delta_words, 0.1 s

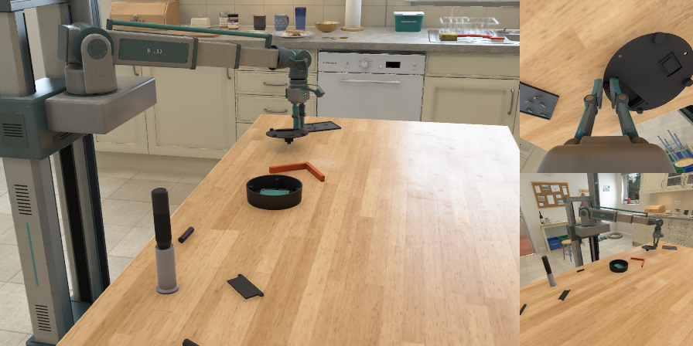R 130 603 2066, 1 100 -9, -64 -6 -77, 12. Base. Camera 674, -1 36 93, 100 2 0

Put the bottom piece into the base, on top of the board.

R up 3 near 1 tipaway 0 close 12
